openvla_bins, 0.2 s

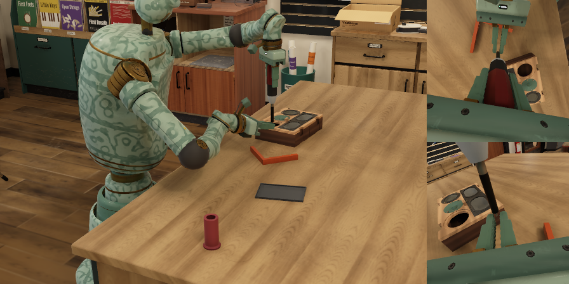R 201 -59 2124, 86 3 51, 47 32 -82, 9. L 204 -207 2070, 4 92 38, -36 -34 87, 31. Base. Camera 855, -3 -93 -38

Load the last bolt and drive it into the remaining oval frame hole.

126 128 127 128 128 128 22 129 123 127 128 126 127 42 128 128 128
